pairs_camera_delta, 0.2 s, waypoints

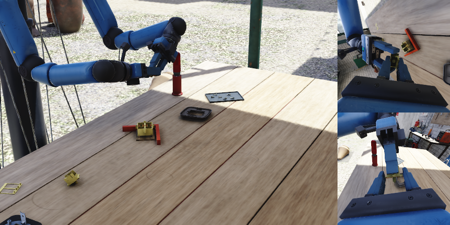R -63 -146 1725, 68 -4 73, 72 -9 -68, 48. L -53 -155 1736, -38 80 -46, 60 59 54, 21. Base. Camera 740, -2 -92 -39

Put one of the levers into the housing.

R: position x=+0 y=+0 z=+0 rotation rx=+0.3 ry=+0.1 rz=+0.2 grip=+8 | L: position x=+1 y=+0 z=+0 rotation rx=+0.1 ry=-0.1 rz=+0.0 grip=-21 | base forward=+0 left=+1 turn_left=+0.0
